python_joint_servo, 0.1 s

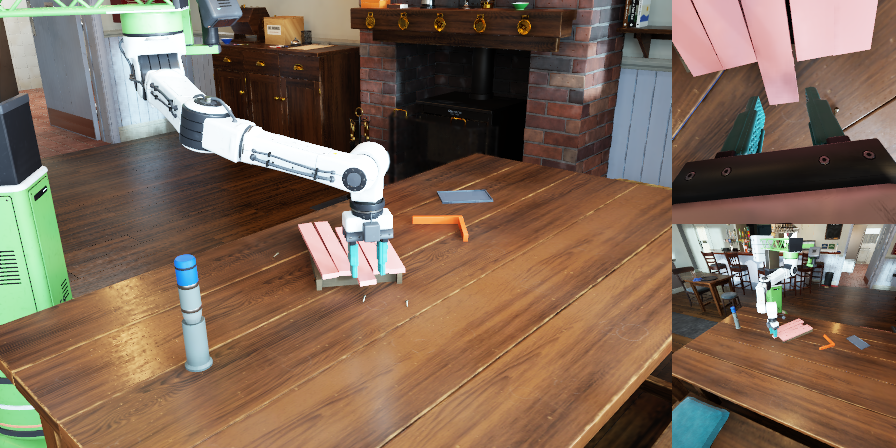R joints 73 82 -100 52 -90 77 -116, 783 -425 61, -1 1 -100, 100 9 0, 47. Torso joints 373. Base. Camera 640 -1607 625, 6 93 -36, 100 -8 -3
arm.servo_j([1.270, 1.436, -1.747, 0.901, -1.569, 1.352, -2.018])
arm.gripper.move(0.047)
torso.move(0.373)
base.move(0.000, 0.000, 0.000)

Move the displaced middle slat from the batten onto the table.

arm.servo_j([1.269, 1.416, -1.756, 0.899, -1.579, 1.332, -2.015])
